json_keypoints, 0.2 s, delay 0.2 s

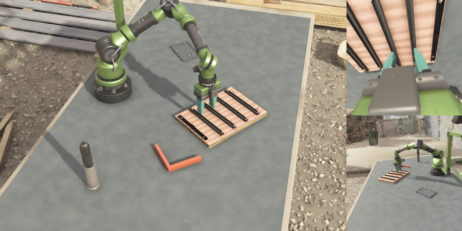R 434 -60 59, 0 0 -100, -59 -81 0, 51. Camera 716 -1380 1203, -23 71 -66, 96 29 -2
{"arm": {"points": [433.8, -59.6, 179.0, 455.1, -30.8, 59.1, 413.5, -88.2, 58.9]}}

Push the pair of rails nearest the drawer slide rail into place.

{"arm": {"points": [402.2, -36.5, 170.4, 412.1, -23.4, 50.4, 393.3, -49.2, 50.3]}}
